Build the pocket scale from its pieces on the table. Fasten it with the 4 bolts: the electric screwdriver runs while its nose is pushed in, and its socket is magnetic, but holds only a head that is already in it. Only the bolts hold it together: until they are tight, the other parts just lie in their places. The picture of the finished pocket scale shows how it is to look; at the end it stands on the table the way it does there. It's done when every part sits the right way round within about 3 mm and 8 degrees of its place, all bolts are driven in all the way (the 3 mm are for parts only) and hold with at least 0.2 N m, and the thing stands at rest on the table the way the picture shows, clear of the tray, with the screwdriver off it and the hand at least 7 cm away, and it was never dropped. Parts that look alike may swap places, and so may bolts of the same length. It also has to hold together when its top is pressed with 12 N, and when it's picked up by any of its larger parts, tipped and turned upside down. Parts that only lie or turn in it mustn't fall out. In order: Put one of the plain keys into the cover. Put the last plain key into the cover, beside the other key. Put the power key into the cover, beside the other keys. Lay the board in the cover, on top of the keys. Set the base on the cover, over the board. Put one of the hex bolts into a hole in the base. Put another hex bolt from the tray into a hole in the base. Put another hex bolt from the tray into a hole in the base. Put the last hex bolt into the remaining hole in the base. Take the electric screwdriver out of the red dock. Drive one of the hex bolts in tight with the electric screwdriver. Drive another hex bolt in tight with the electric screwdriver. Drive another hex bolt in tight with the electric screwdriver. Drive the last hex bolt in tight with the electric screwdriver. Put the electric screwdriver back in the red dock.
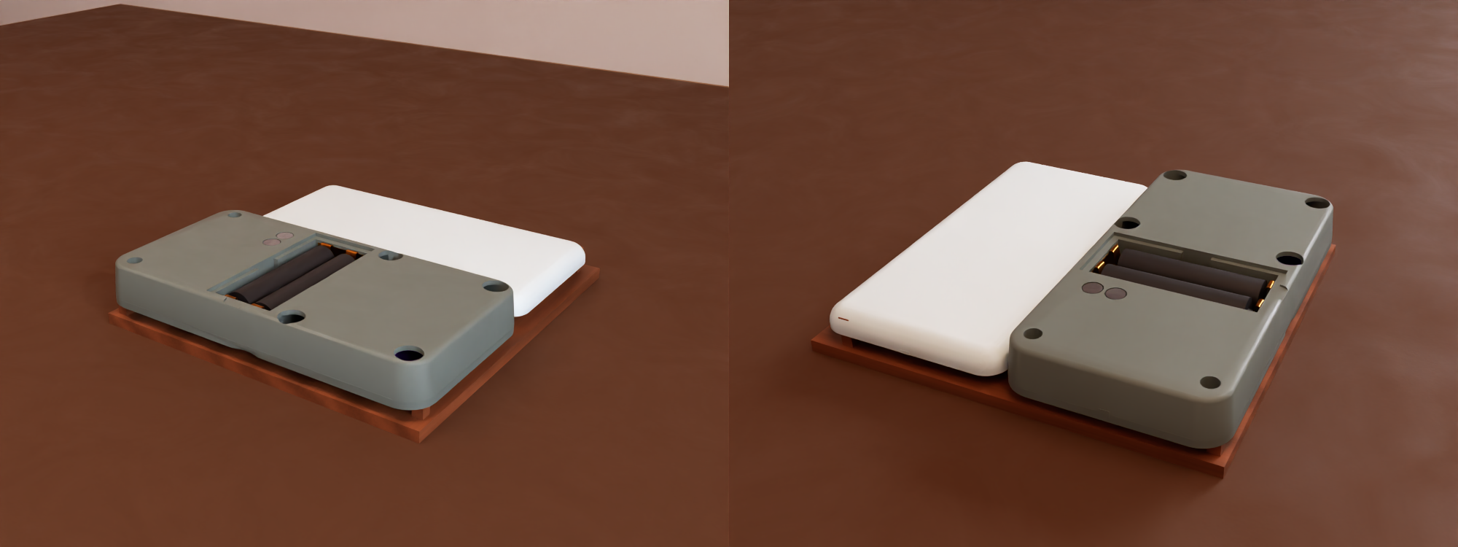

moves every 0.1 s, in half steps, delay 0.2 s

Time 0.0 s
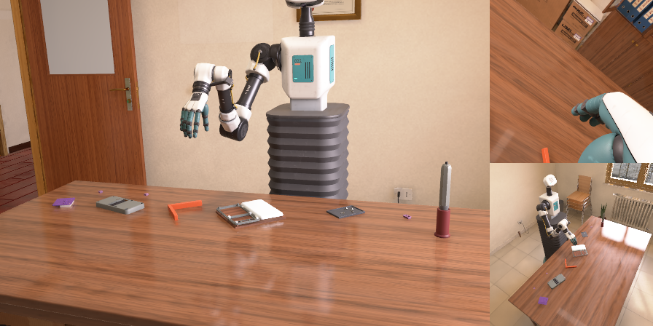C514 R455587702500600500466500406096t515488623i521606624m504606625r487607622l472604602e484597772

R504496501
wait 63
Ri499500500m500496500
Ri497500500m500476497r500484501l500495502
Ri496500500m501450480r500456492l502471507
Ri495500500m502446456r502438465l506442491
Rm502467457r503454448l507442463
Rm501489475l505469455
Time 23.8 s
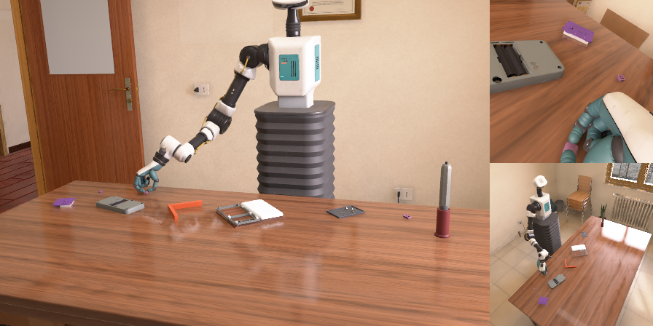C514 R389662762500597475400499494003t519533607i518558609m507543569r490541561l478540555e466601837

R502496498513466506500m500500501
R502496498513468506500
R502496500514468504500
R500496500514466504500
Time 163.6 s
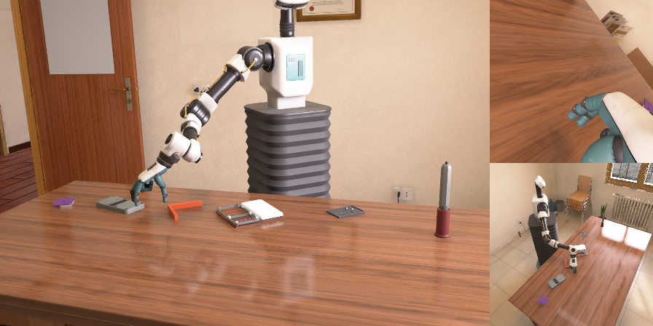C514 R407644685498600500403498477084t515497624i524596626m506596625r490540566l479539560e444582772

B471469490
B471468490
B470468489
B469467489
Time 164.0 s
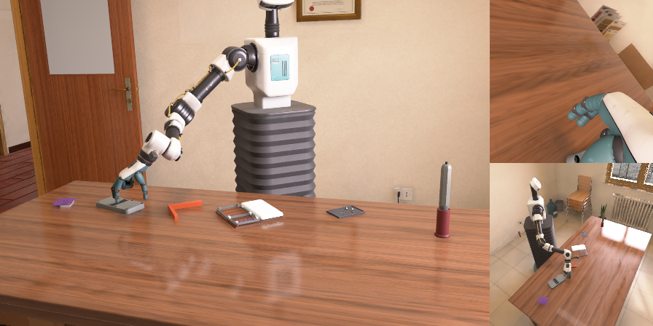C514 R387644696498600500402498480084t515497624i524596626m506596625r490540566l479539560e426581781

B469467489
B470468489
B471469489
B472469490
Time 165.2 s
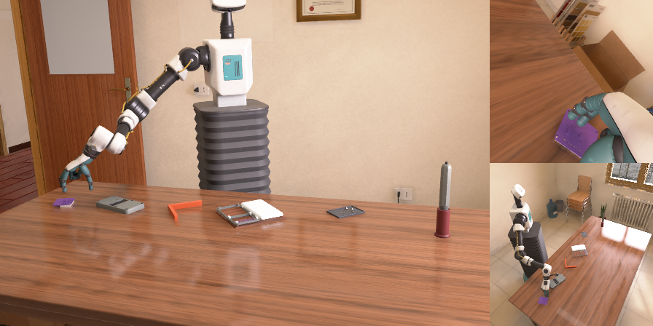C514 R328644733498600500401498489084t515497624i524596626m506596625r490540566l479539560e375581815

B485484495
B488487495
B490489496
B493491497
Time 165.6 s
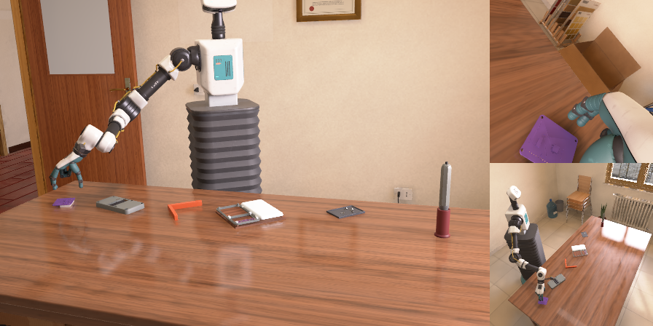C514 R316644742498600500400498491084t515497624i524596626m506596625r490540566l479539560e364581822

B495494498
hold
hold
hold
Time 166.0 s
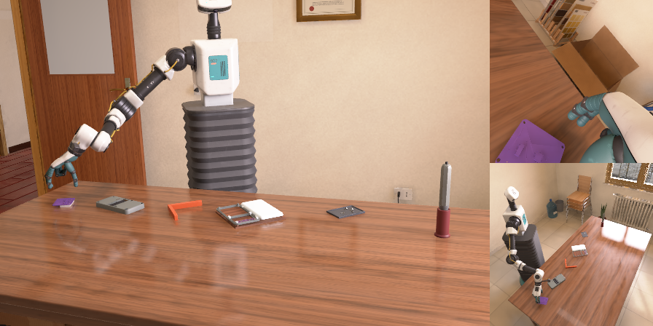C514 R310644746498600500400498492084t515497624i524596626m506596625r490540566l479539560e360581826

hold
hold
hold
hold
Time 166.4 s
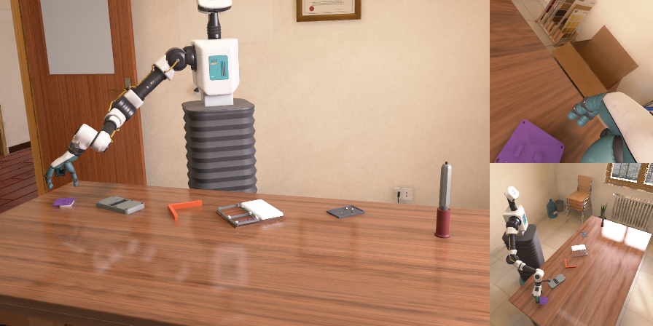C514 R311644746498600500400498492084t515497624i524596626m506596625r490540566l479539560e359581826

hold
hold
hold
hold
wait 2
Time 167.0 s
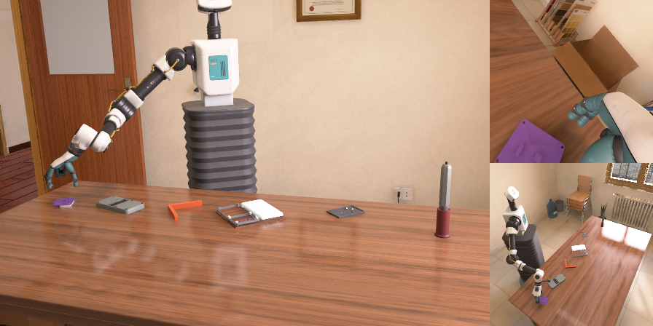C514 R310644746498600500400498492084t515497624i524596626m506596625r490540566l479539560e360581825

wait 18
R502498500
R503512496
R503530490
R506538487500498500500
R504536486
R503530490500498502500
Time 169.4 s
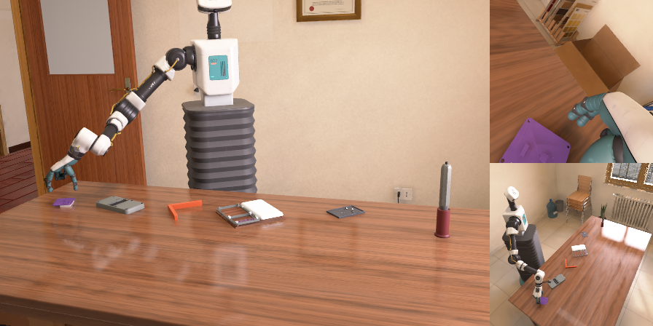C514 R310649744498600500400498492084t515497624i524596626m506596625r490540566l479539560e363584823

R505526493
R505520497
R502516498
R502514500
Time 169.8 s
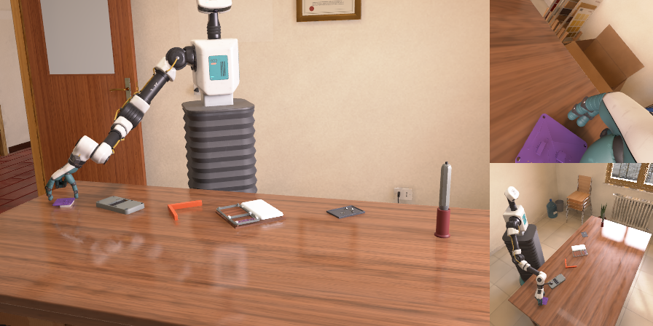C514 R311656742498600500401498490084t515497624i524596626m506596625r490540566l479539560e369588818

R502510500
R502504502
hold
hold
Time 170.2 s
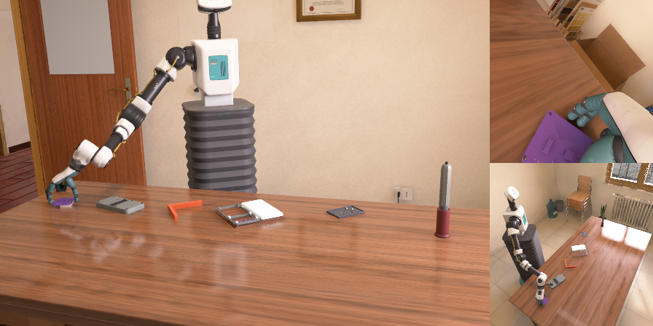C514 R311659742498600500400498490084t515497624i524596626m506596625r490540566l479539560e372589815

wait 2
R502496500
hold
R502498500
R504500501
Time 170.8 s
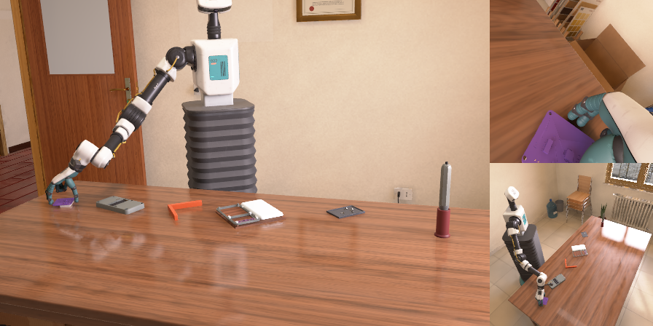C514 R311659742498600500400498490084t515497624i524596626m506596625r490540566l479539560e372589815

R504500503
R504500503
R502500502
R502500502
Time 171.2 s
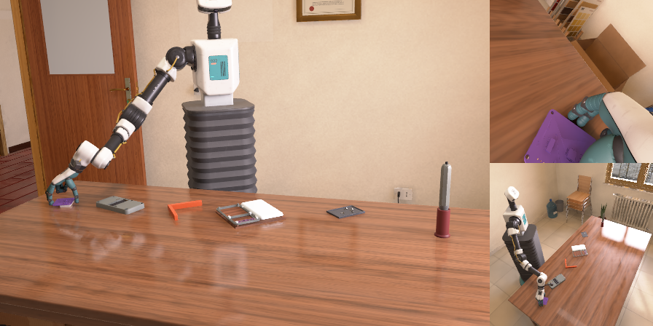C514 R311660742498600500401498490084t515497624i524596626m506596625r490540566l479539560e373590814

R502502502
R502496502
Rm500501500
hold
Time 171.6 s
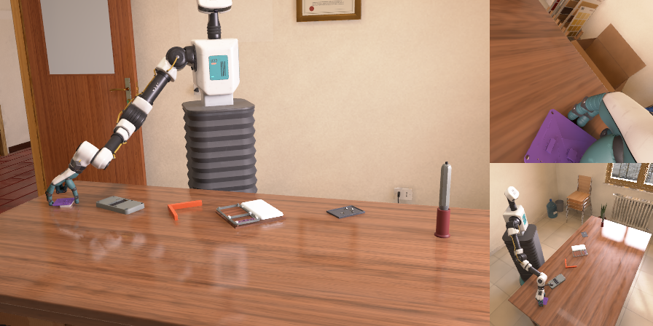C514 R311660741498600500400498490085t515496624i524596626m506596625r490540566l479539560e373590814

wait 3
Rt500501501
R504494501
R504490501t500506500i500496500m500495500
Rt500503500
Rt500502499i500496500m500495500
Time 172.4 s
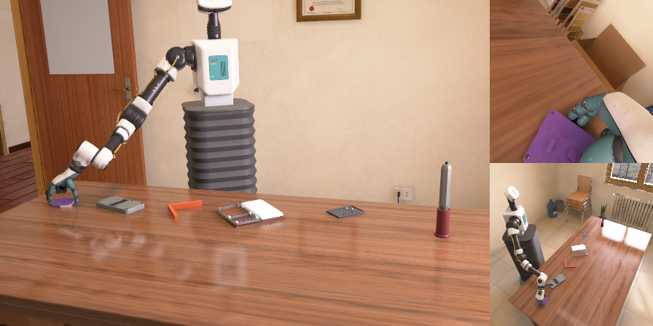C514 R311660741498600500400498490084t515497625i524596626m506596625r490540566l479539560e373590814

Rt500503500i500495500m500495500
Rt500504500m500495500
Rt500505500i500495500m500495500
Rt500501500i500495500m500499500
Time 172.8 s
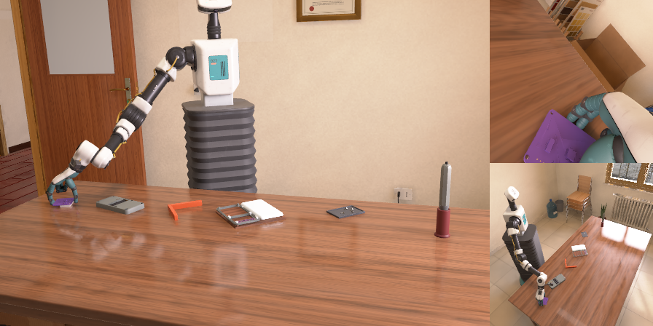C514 R311660741498600500400498490075t515501624i524592625m506591625r490540566l479539560e372590814

Ri499500500
Rt500506500i500499500m500498500r500500499l500500499
Rt500509500i500498500m500496500r500500497l501500497
Ri500497500
